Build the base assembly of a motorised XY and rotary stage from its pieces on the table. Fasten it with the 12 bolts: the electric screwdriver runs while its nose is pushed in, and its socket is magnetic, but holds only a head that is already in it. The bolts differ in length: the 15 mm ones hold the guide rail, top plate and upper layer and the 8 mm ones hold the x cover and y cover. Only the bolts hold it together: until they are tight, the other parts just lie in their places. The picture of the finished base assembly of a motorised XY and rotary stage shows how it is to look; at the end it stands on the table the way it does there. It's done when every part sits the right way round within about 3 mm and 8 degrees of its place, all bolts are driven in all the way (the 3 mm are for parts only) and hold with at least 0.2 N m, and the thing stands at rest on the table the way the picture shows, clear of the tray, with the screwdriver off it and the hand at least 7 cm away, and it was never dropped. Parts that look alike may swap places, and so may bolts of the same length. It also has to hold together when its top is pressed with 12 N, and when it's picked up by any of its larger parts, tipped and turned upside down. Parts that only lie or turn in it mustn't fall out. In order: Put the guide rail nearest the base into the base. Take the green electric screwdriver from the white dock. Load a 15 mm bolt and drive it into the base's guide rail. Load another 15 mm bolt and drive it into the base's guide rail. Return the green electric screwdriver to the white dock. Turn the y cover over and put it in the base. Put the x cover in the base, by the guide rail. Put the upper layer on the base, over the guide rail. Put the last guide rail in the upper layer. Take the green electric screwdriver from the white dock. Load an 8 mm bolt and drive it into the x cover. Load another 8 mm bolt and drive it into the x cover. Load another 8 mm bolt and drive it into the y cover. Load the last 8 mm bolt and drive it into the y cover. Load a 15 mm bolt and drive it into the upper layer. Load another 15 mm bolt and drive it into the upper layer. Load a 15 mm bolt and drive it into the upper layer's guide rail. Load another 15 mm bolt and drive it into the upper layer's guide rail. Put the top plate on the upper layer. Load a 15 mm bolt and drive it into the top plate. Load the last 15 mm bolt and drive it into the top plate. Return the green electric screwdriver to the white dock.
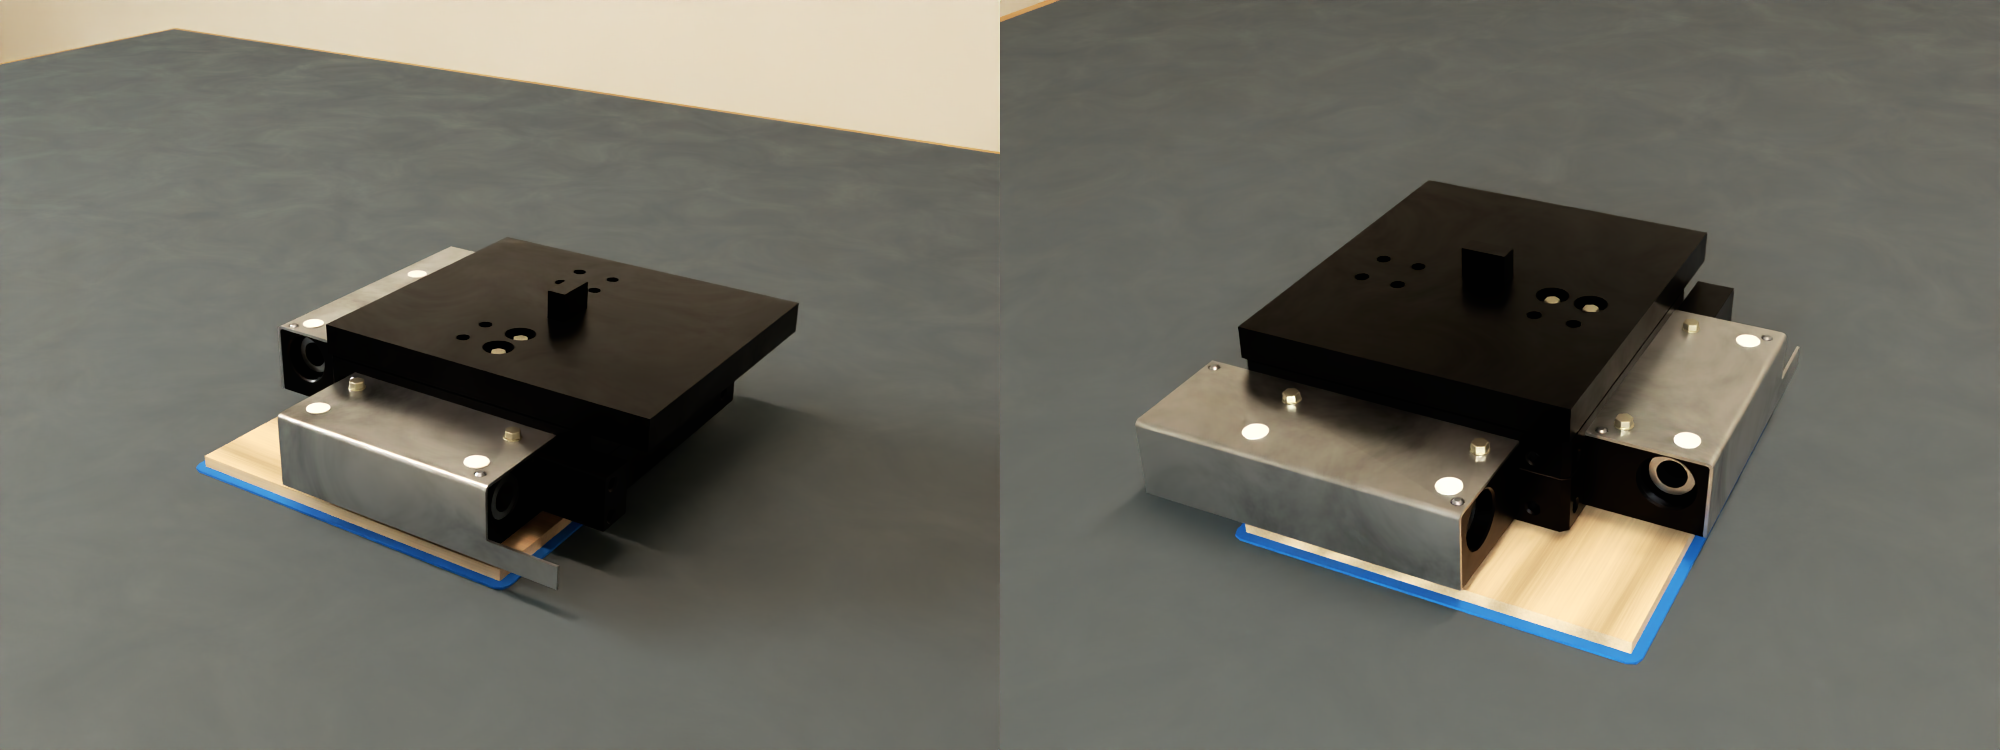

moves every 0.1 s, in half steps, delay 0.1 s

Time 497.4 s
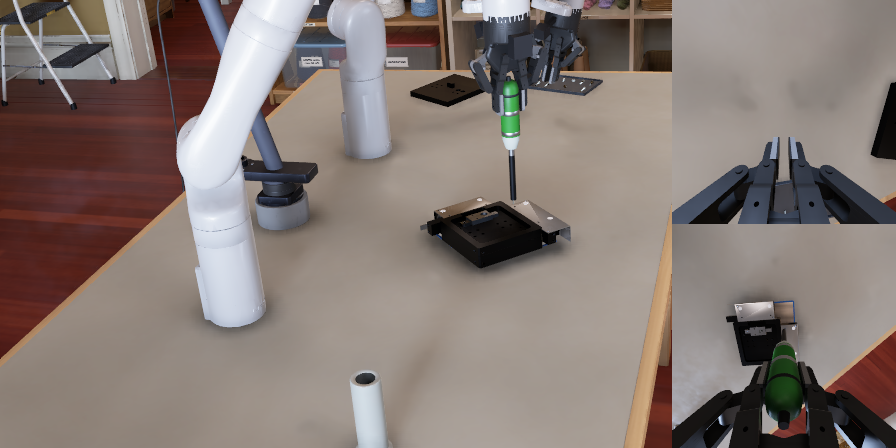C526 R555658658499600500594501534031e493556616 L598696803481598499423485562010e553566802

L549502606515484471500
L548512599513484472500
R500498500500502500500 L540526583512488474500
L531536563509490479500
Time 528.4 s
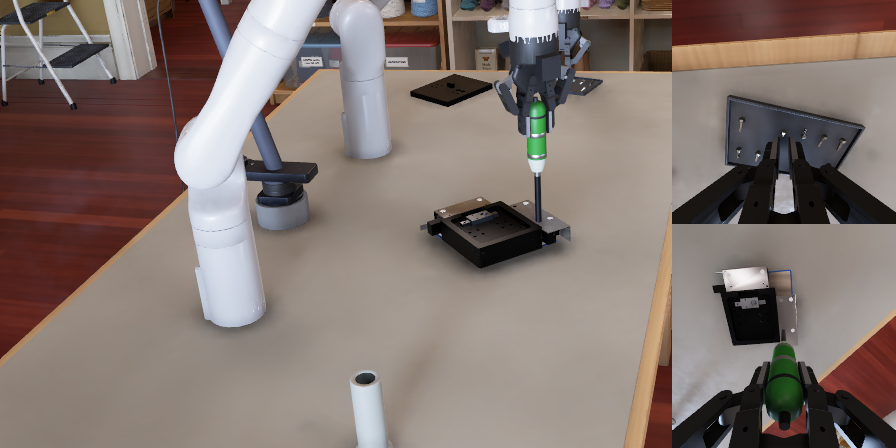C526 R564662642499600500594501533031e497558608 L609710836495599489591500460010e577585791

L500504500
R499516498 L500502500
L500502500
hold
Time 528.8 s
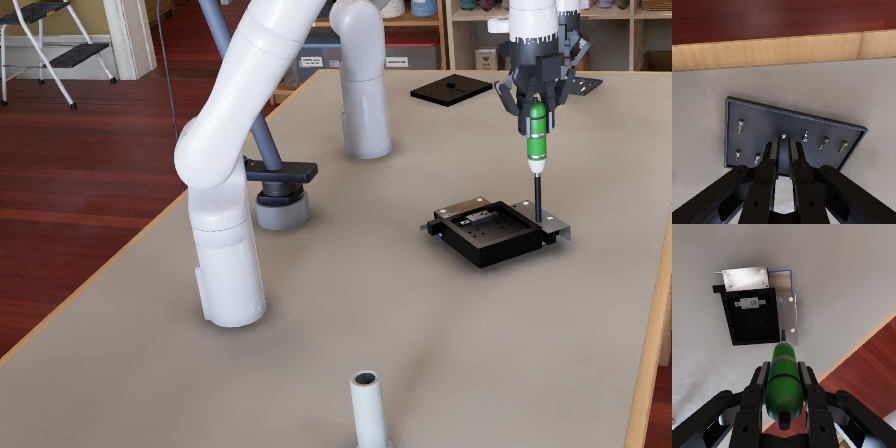C526 R564662642499600500594501533031e497558608 L609711836495599489592500460010e577586792

R497516499
hold
hold
R500516500
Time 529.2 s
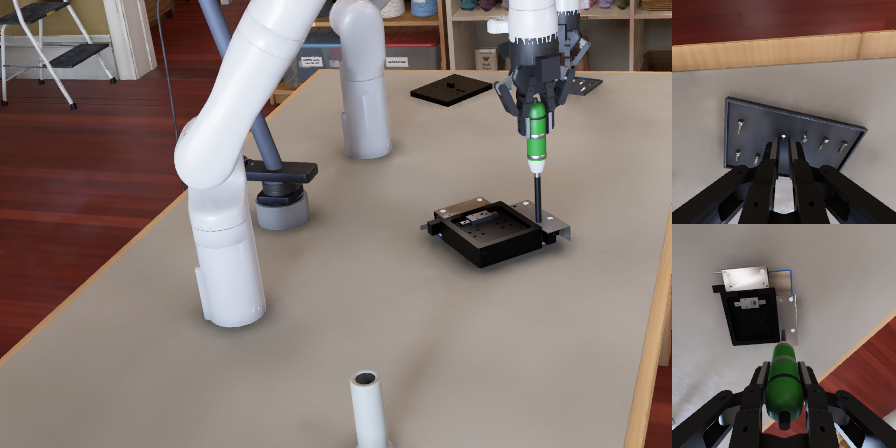C526 R563662642500600500594500534031e497558608 L609711836495599489592500460010e577586792

L500500500
L497498499
R497518499
L499500498
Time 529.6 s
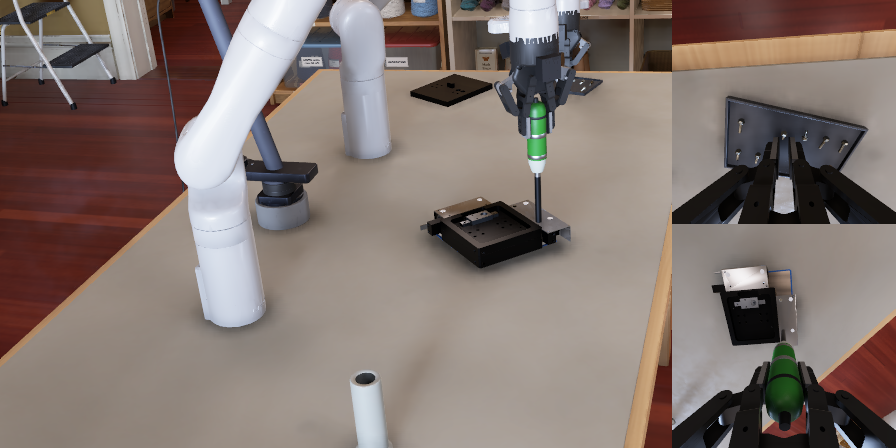C526 R564662642499600499594501533031e497558608 L609711835495599489592500460010e577586791

L500502500
hold
L500502500
L500502500
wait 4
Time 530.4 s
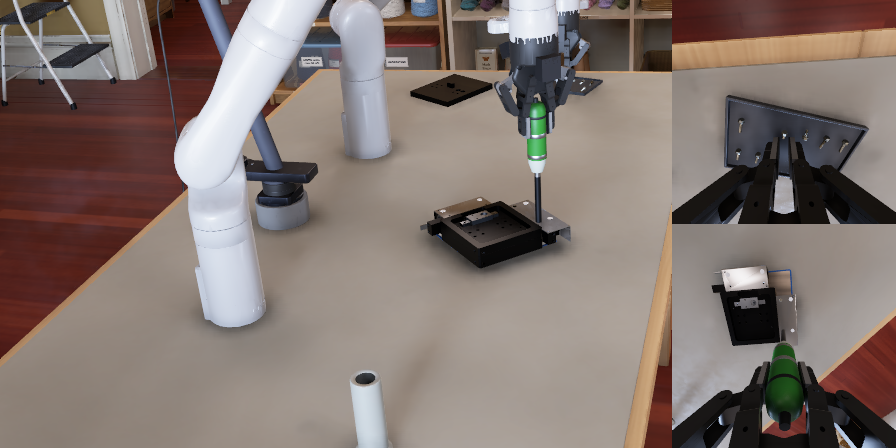C526 R564662642499600500594501533031e497558608 L609711835495599489592500460010e577586791

L499500498
L499498496
hold
L501500497
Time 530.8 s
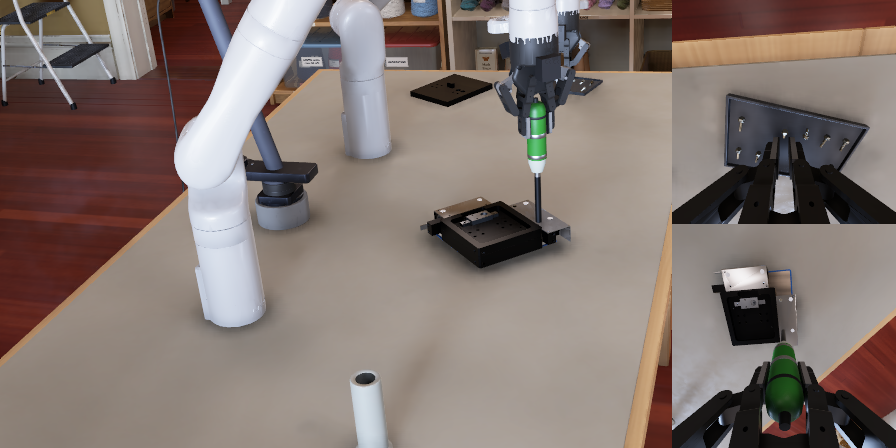C526 R564662642499600500594501533031e497558608 L609711835495599489592500460010e577585791

hold
L500502500
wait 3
L500502500
hold
L500502500500500500490
hold
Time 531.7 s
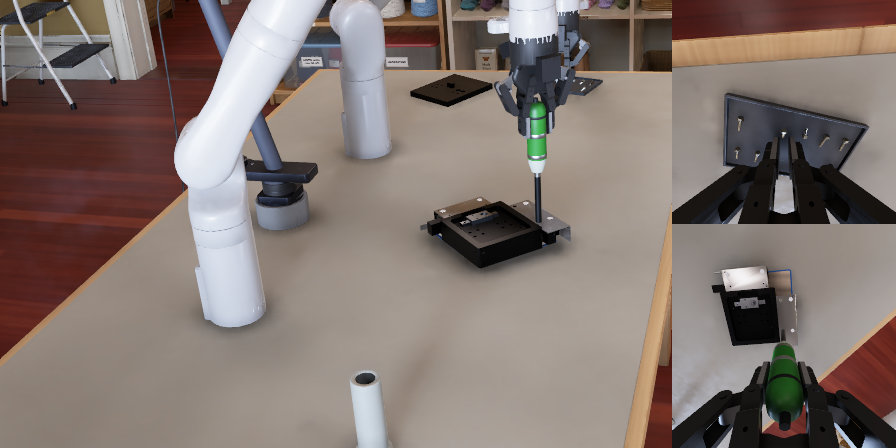C526 R564662642499600500594501533031e497558608 L609711835495599489592500460010e577585791

hold
hold
hold
hold
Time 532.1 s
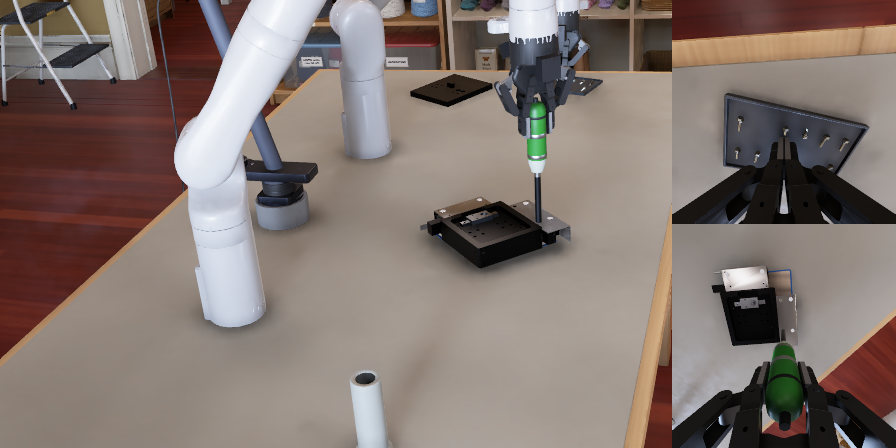C526 R564662642499600500594501533031e497558608 L609711835495599489592500460000e577585791

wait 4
L500500500
L500498500
hold
hold
hold
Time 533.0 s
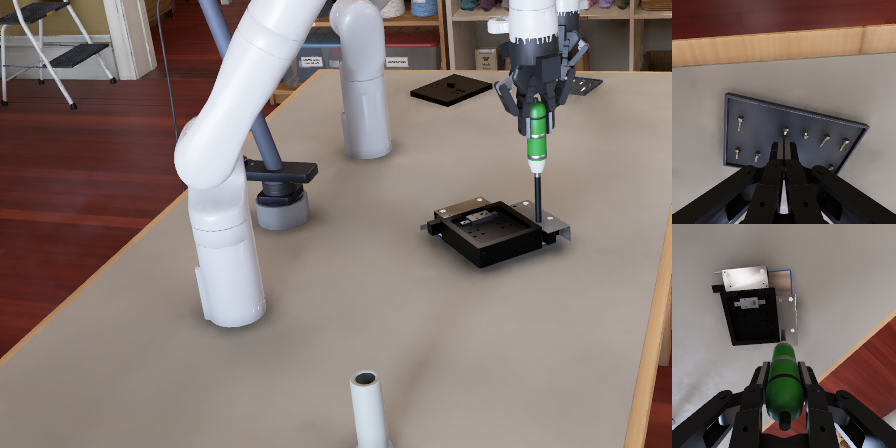C526 R564662642499600500594501533031e497558608 L609711835495599489592500460000e577585791

L500500500
hold
hold
hold
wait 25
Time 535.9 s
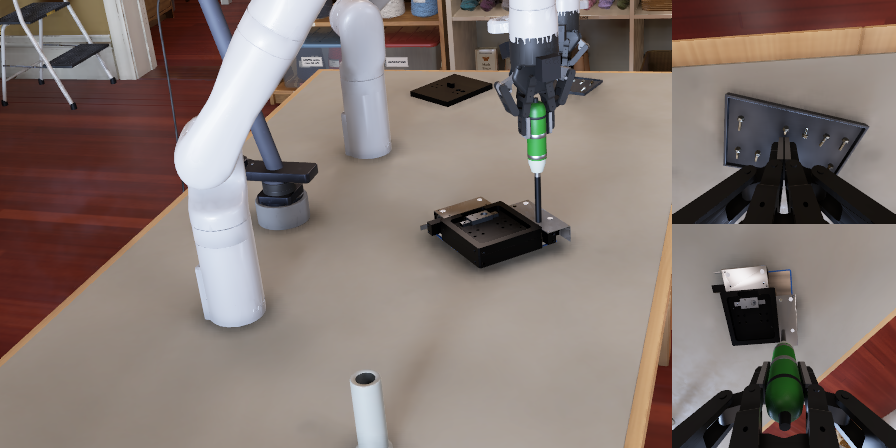C526 R564662642499600500594501533031e497558608 L609711835495599489592500460000e577585791

hold
hold
hold
hold
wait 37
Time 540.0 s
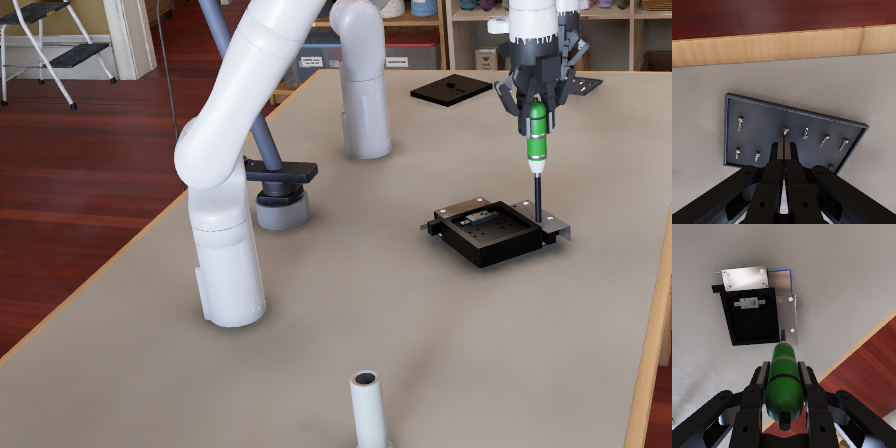C526 R564662642500600500594501533031e497558608 L609711835495599489592500460000e577585791

hold
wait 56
R497516499 L500498500
R497512499 L500492500
R497500499 L500480500
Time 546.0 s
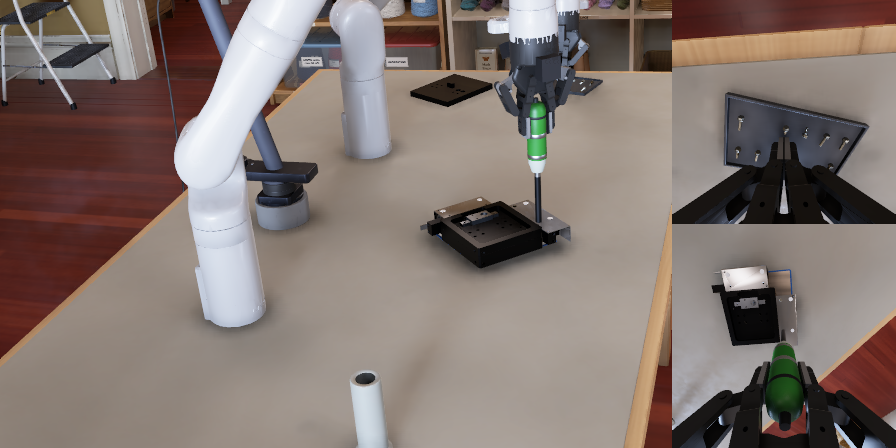C526 R564662642500600500594501533031e497558608 L609711835495599489592500460000e577585791

R497484497 L500468500500502500500
R496468491501502502500 L501462502500508500500
R497450480501506502500 L501464504500512500500
R496436461500512500500 L505480507500516500500
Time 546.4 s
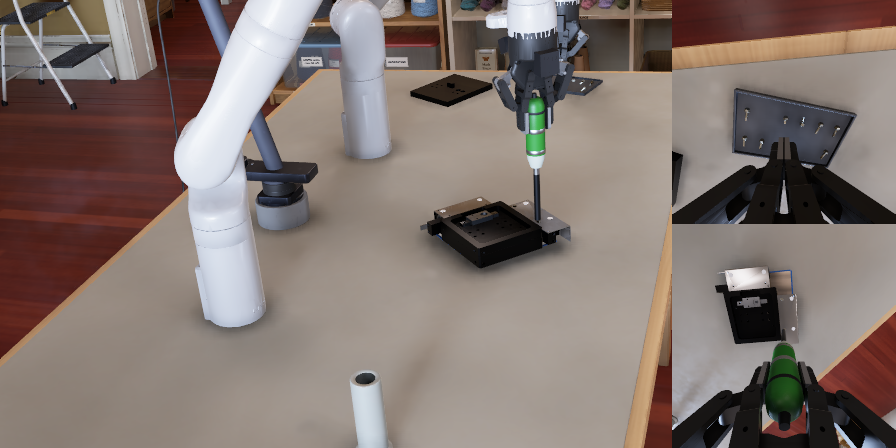C526 R563658641499600500595500532031e496557607 L609704835495599489590500456000e575582790

R489440438498516501500 L503500507500518500500
R486446418500520500500 L502520506500514500500
R482452408500520500500 L501526504500508500514
R481458400500522500500 L499528503500504500510
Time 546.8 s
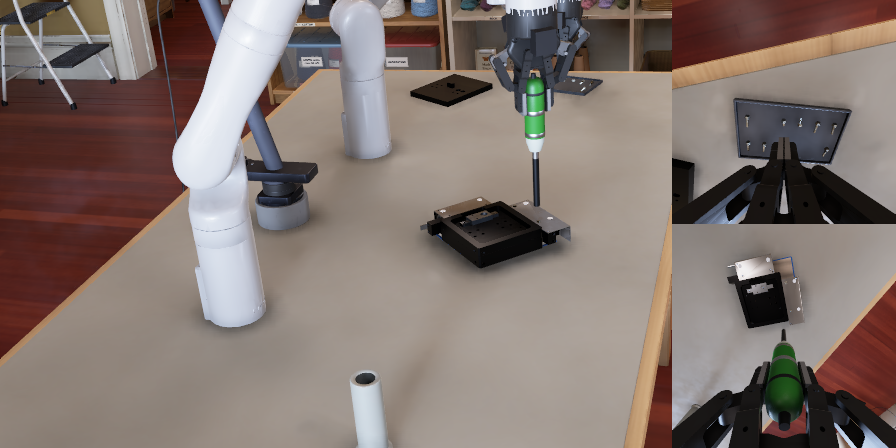C526 R561647627499600500598501521031e489553603 L610705836494599490585500447000e575582791

R482460398500522500500 L501520502500500500500
R484462395500524500500 L501512502
R485464399500522500500
R485470405498522501500
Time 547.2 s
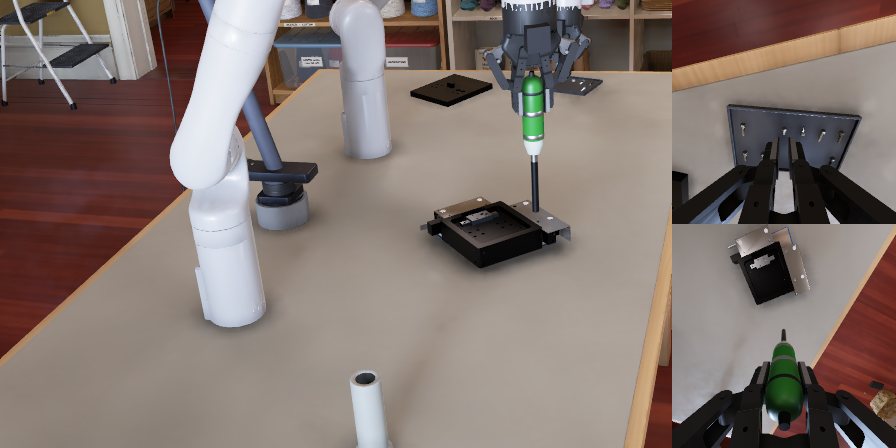C526 R557639606500600500600500505031e480549597 L610709837493599490585500447010e576585792

R484480414498520501500
R488490434500514500500
R491498454500510500500
R494502479
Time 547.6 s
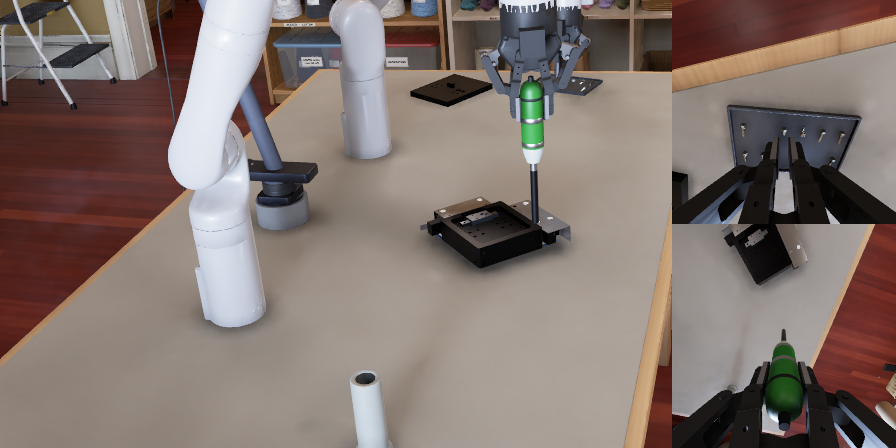C526 R554635589500600500600500492031e476548592 L610708837494599490585500447010e576585792

R496502491
hold
hold
hold
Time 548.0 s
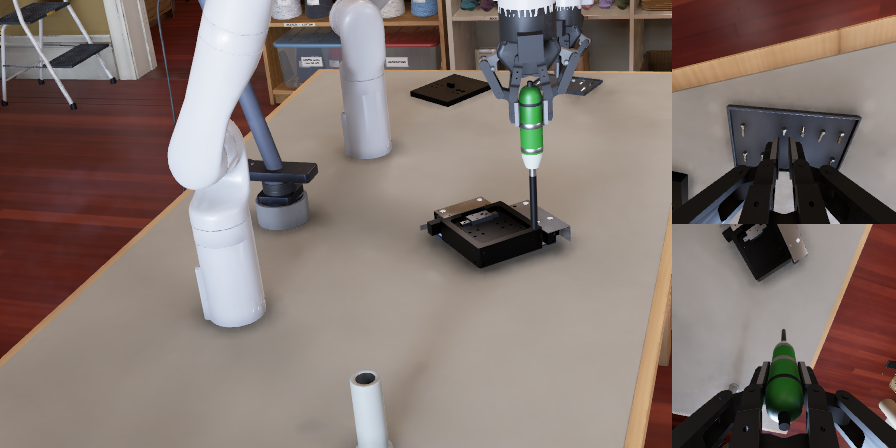C526 R554636588500600500600500491031e476548591 L610708837494599490585500447010e576585792

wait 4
L500504500
L500508500
L499510498
L500508500
L500506500
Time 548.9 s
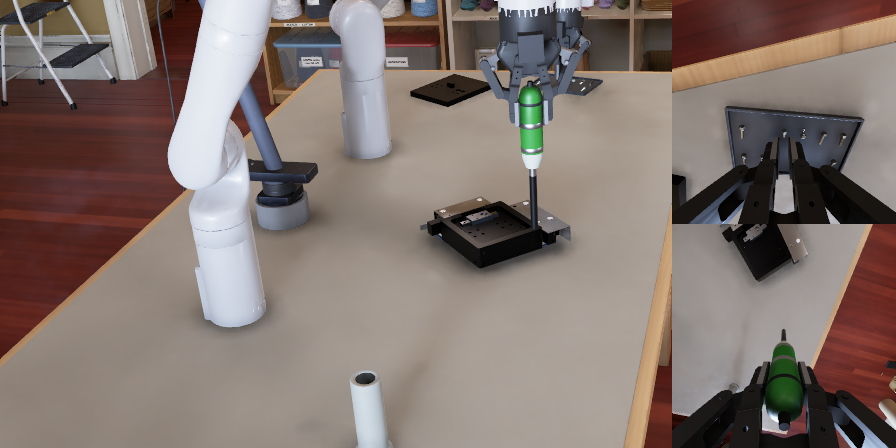C526 R554636588500600500600500491031e476548592 L610710837494599490585500447010e577585793

L500508500
L500506500
L500504500
hold
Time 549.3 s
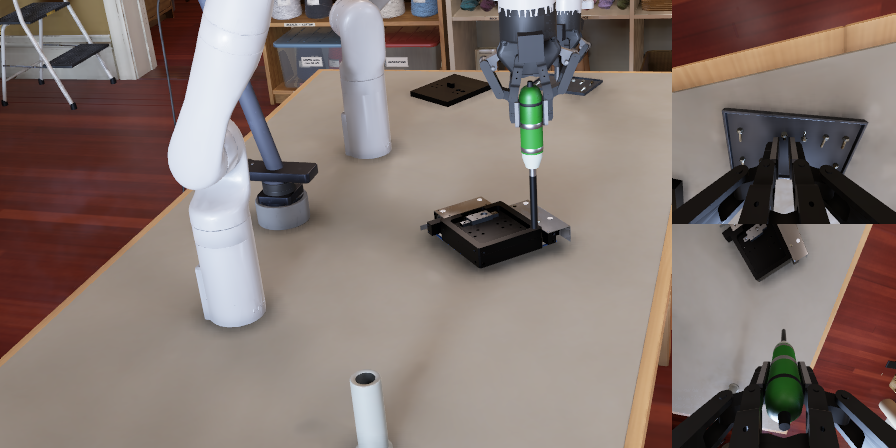C526 R554636588500600500600500491031e476548592 L610711837494599490585500447010e577586793

hold
hold
hold
hold
L500504500500500500490
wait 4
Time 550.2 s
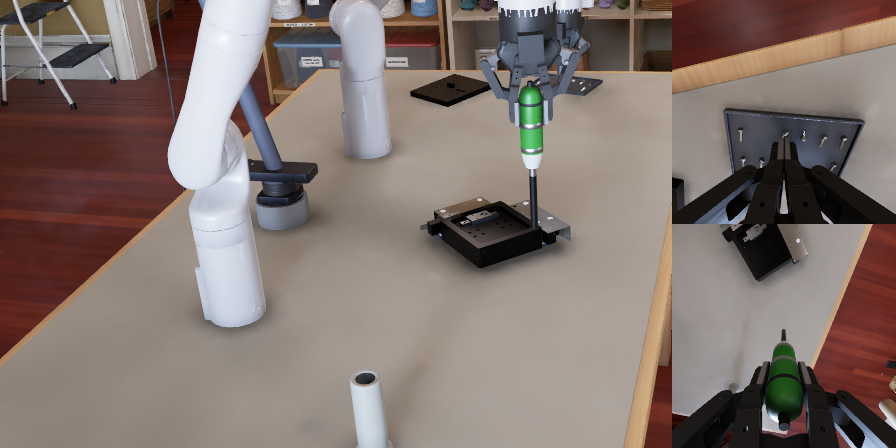C526 R554636588500600500600500491031e476548592 L610710837494599490585500447000e577586793

hold
hold
L499508498
hold
hold
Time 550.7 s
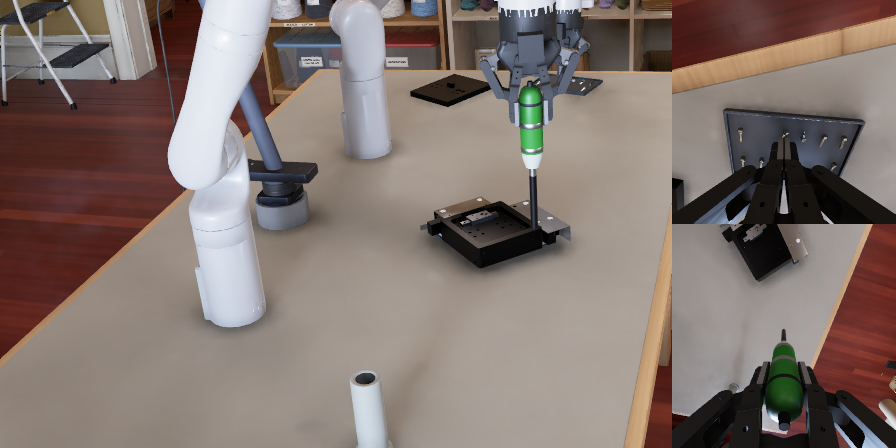C526 R554636588500600500600500491031e476548592 L610710837494599490585500447000e577586793

hold
hold
hold
hold
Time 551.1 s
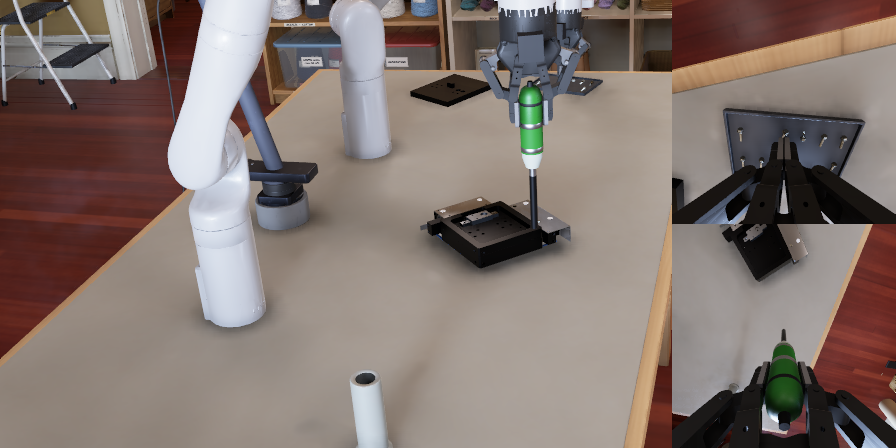C526 R554636588500600500600500491031e476548592 L610710837494599490585500447000e577586793

hold
hold
hold
hold
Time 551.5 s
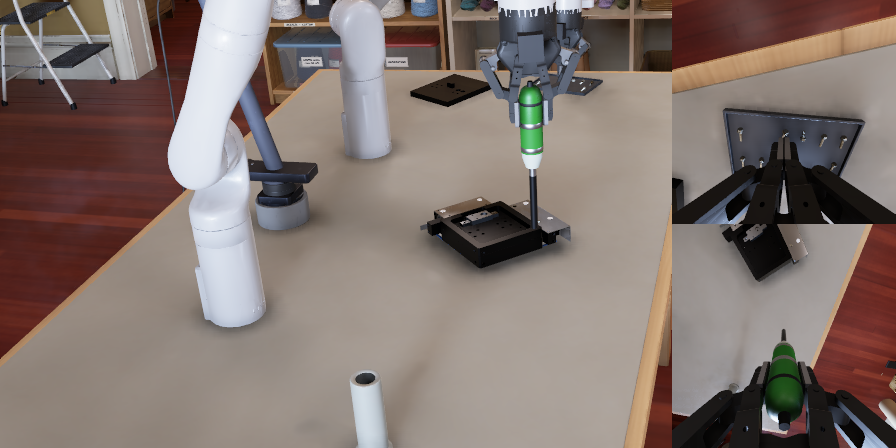C526 R554636588500600500600500491031e476548592 L610710837494599490585500447000e577586793

hold
hold
hold
hold
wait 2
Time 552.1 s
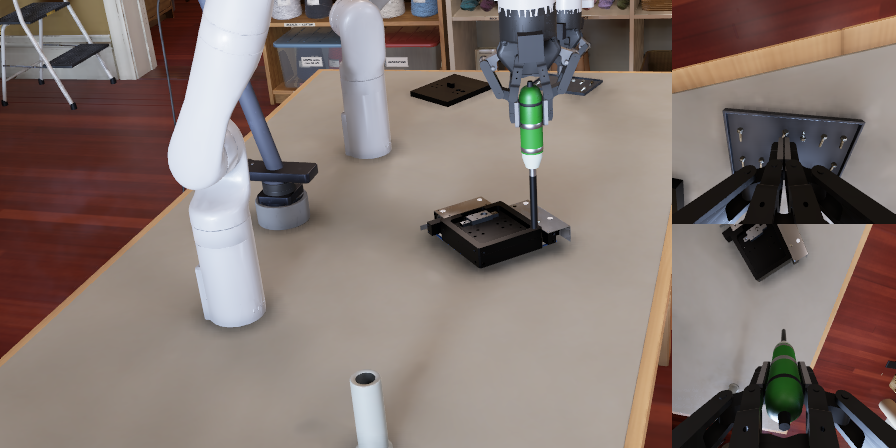C526 R554636588500600500600500491031e476548592 L610710837494599490585500447000e577586793

hold
hold
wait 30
L497506499
L497502499
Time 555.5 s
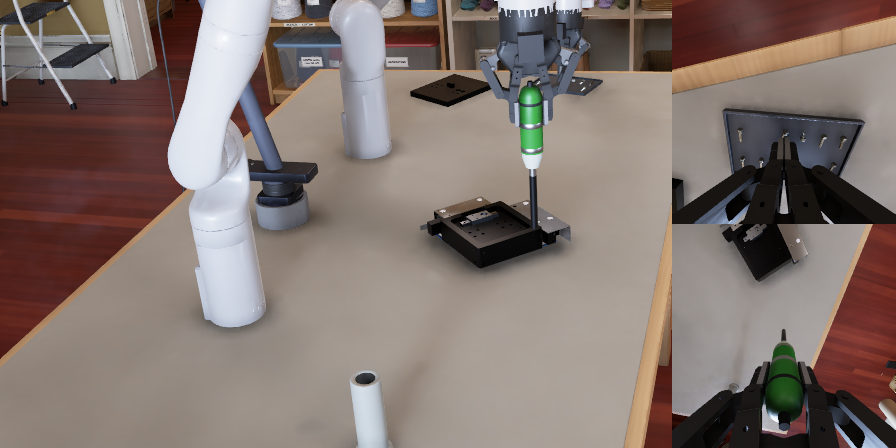C526 R554636588500600500600500491031e476548592 L610710837494599490585500447000e577586793

L497500499
hold
L499500498
hold
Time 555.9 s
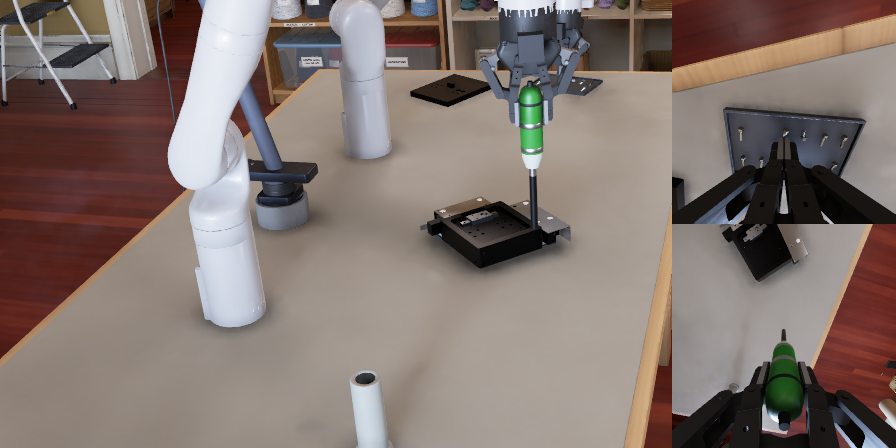C526 R554636588500600500600500491031e476548592 L610710837494599490585500447000e577586793

L500500500
hold
hold
hold
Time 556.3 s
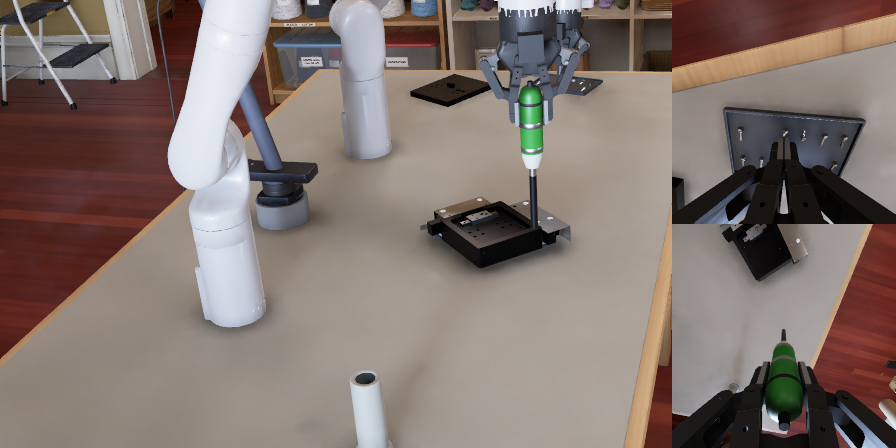C526 R554636588500600500600500491031e476548592 L610710837494599490585500447000e577586793

hold
L500500500500500500504
hold
hold
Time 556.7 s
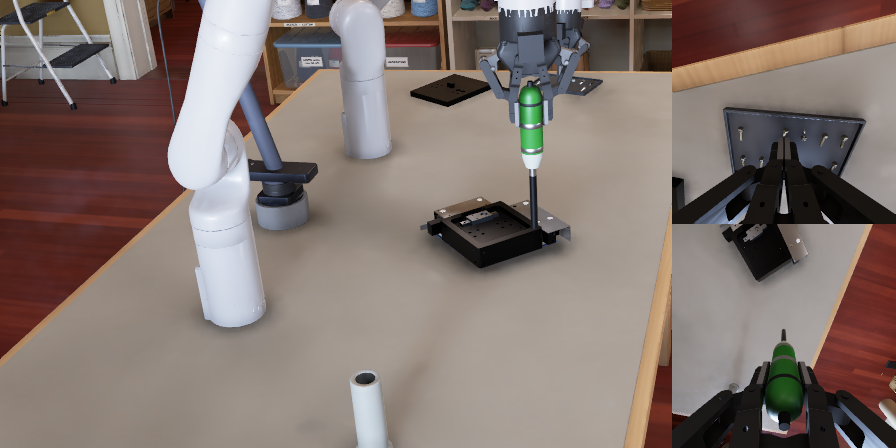C526 R554636588500600500600500491031e476548592 L610710837494599490585500447009e577586793

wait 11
L500498500
L500496500
L500488500
L500476500
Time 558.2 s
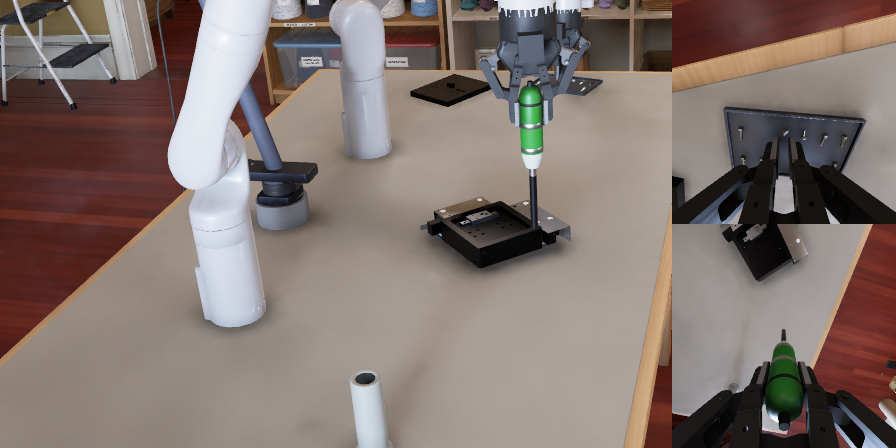C526 R554636588500600500600500491031e476548592 L610710837494599490585500447010e576585793

L495466493502502499500
L491460482503502497500
L481466462507504495500
L470474449511506494500
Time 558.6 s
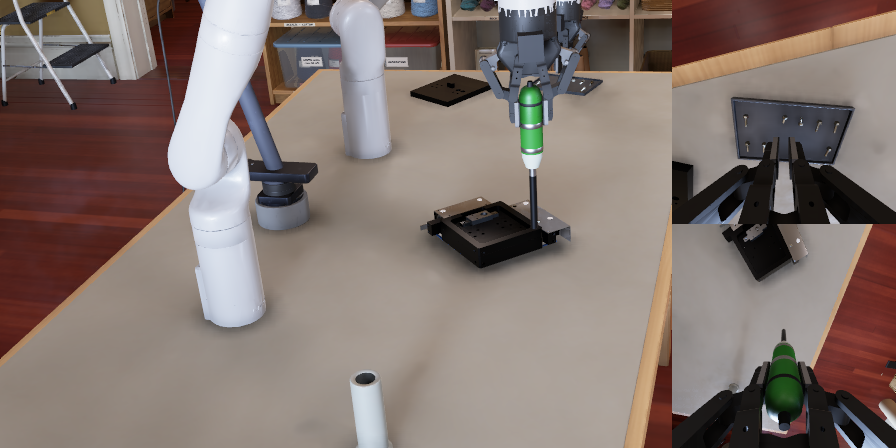C526 R554636588500600500600500491031e476548592 L608703834495600491584499446010e572578788

L466494438511510494500
L466508444511508494500
L475516458507506495500
L488516475
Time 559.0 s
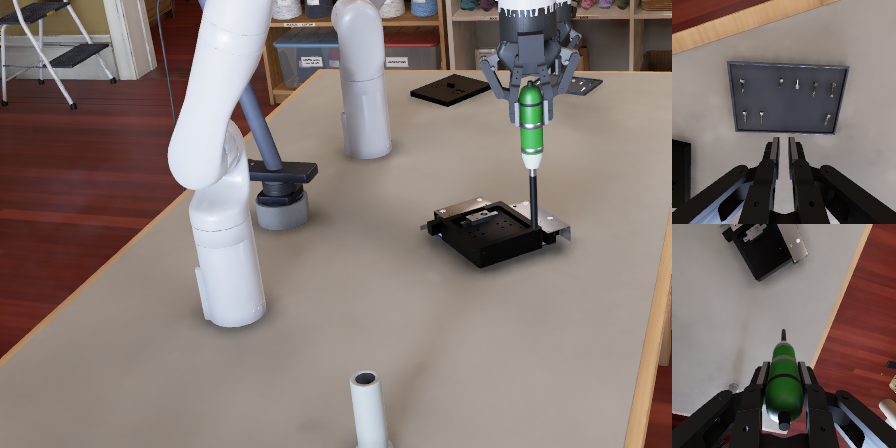C526 R554636588500600500600500491031e476548592 L602702824499600498581500442010e567570779

L495512491502502499500
L500508494
hold
hold
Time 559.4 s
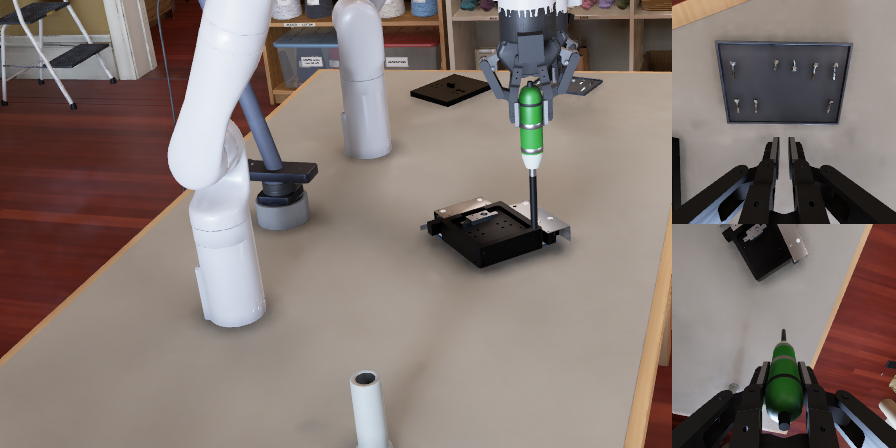C526 R554636588500600500600500491031e476548592 L601704820500600500580500440010e566569777

hold
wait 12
L500498500
L501494504
L505488509
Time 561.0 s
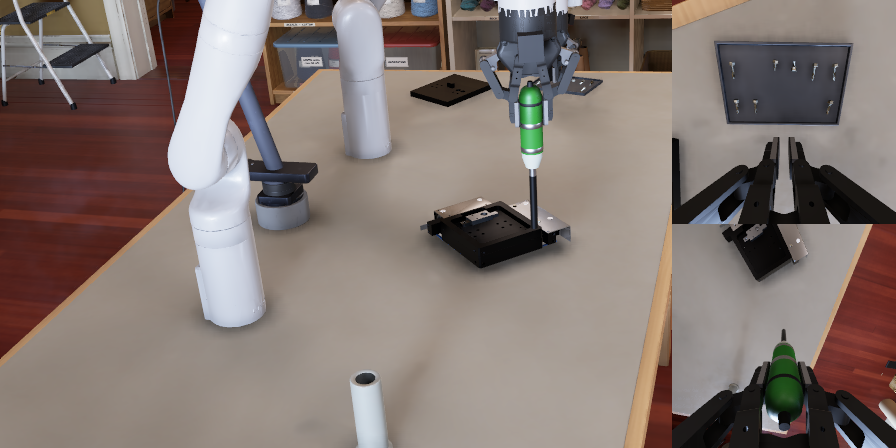C526 R554636588500600500600500491031e476548592 L601704820500600500580500440010e566569777

L512484521497502503500
L521484537494504507500
L527490554492506507500
L532498563490506508500
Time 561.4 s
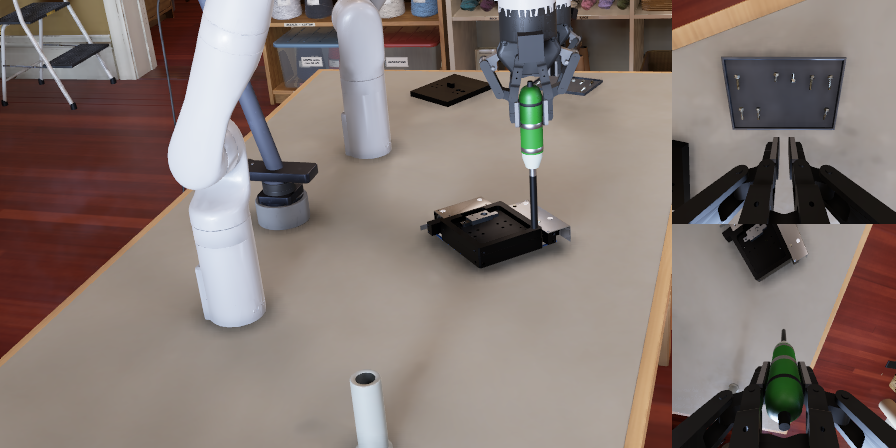C526 R554636588500600500600500491031e476548592 L603701825498600498579500439010e567570779

L532506556490506508500
L525516542491506505500
L514524527494504502500
L506530517
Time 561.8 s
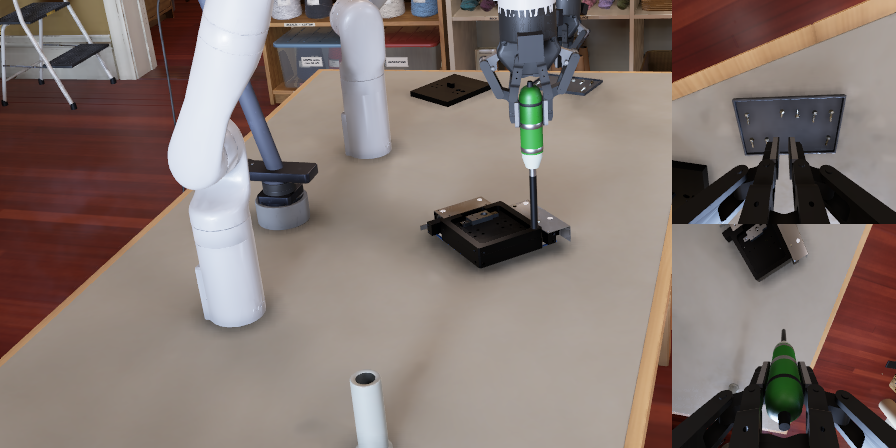C526 R554636588500600500600500491031e476548592 L610702836493599492576500435010e573580791

L502528506498500501500
L501520502
L500512500
hold
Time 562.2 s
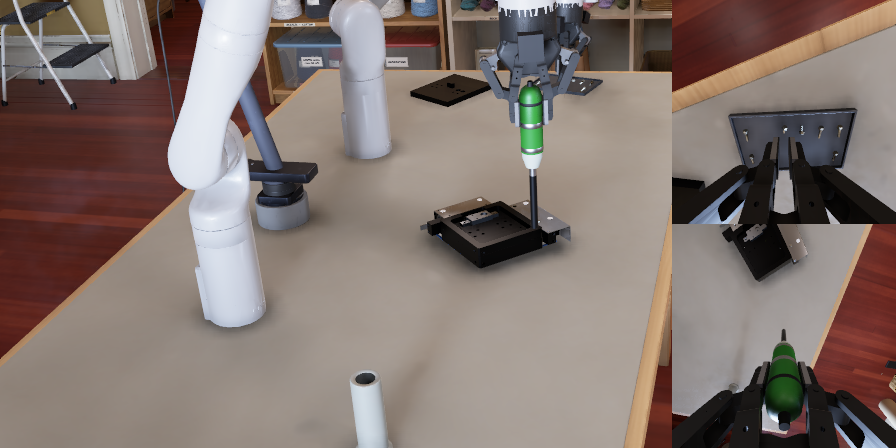C526 R554636588500600500600500491031e476548592 L610707838492599490576500435010e575585794

L499504498
hold
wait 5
L500502500
L499504498
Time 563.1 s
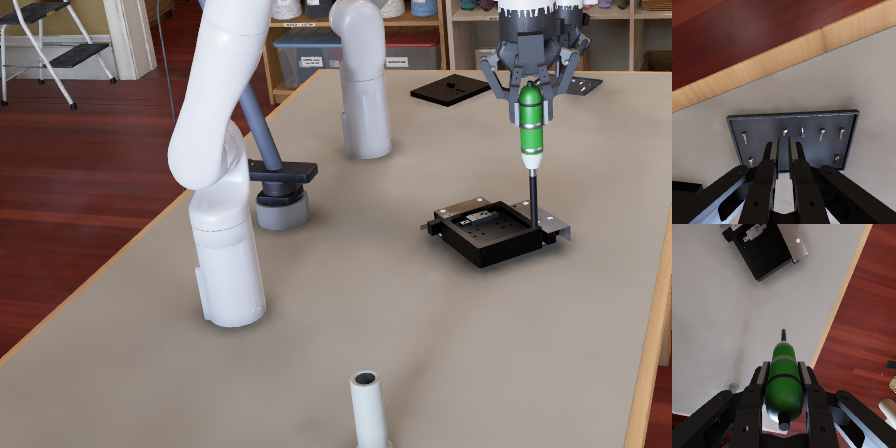C526 R554636588500600500600500491031e476548592 L610708838492599491576500435010e576585794

L499508496
L499510496
L499508498
L499506498
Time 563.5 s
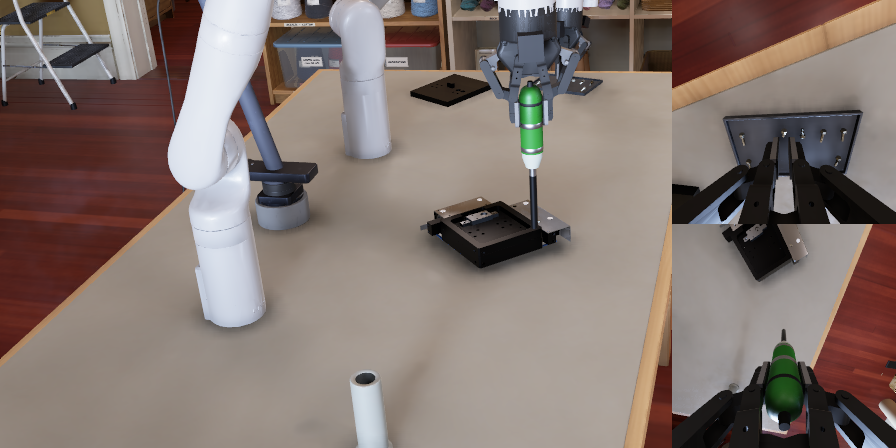C526 R554636588500600500600500491031e476548592 L610710837492599490576500435010e576586794

L498506501
L498506501
L498504501
L500502500
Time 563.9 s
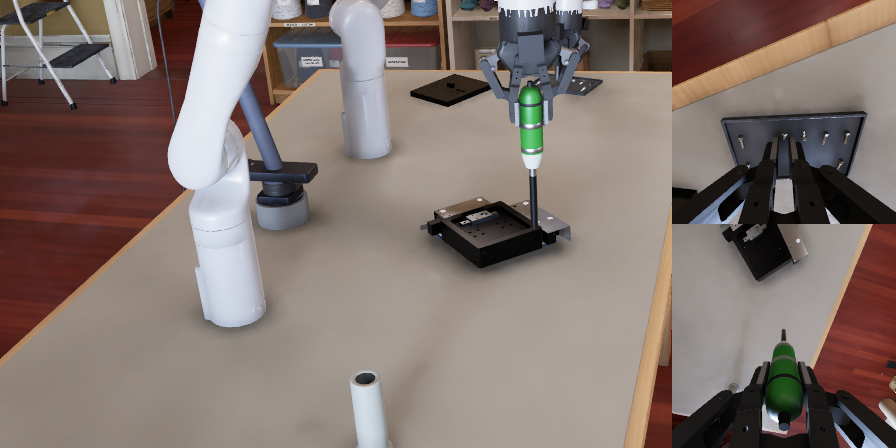C526 R554636588500600500600500491031e476548592 L610711837492599490576500435010e576586794

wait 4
L500502500500500500495
L500502500500500500495
L500502500500500500495
hold
hold
